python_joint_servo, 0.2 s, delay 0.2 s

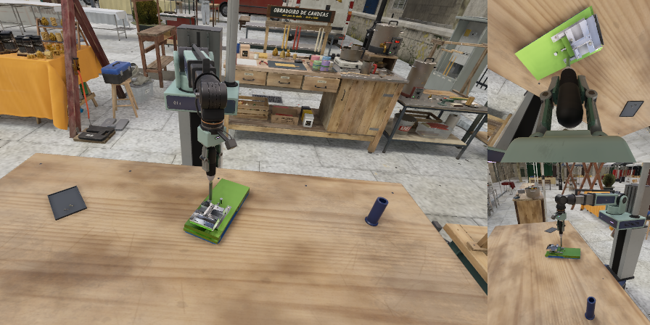R joints -15 94 65 65 -1 -93 -29, 623 149 217, 2 -2 -100, 69 -72 3, 31. Torso joints 670. Base. Camera 1277 225 686, -82 4 -57, -1 100 8
arm.servo_j([-0.264, 1.646, 0.065, 0.065, -0.022, -1.628, -0.499])
arm.gripper.move(0.031)
torso.move(0.670)
base.move(0.000, 0.000, 0.000)

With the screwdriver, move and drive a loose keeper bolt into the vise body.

arm.servo_j([-0.259, 1.640, 0.062, 0.062, -0.022, -1.621, -0.504])
arm.gripper.move(0.000)
